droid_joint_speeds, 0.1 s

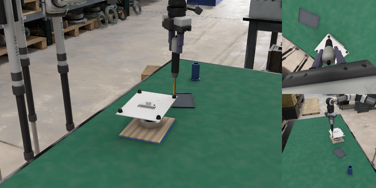R joints 43 107 -94 72 -73 92 -31, 849 -65 294, 0 0 -100, 87 -50 0, 34. Torso joints 677. Base. Camera 1331 -1240 670, -43 81 -40, 88 47 -1

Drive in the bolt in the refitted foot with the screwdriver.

[0.05, 0.02, 0.02, 0.03, 0.01, 0.01, -0.02, 0.78, 0.000, 0.000, 0.000, 0.00]
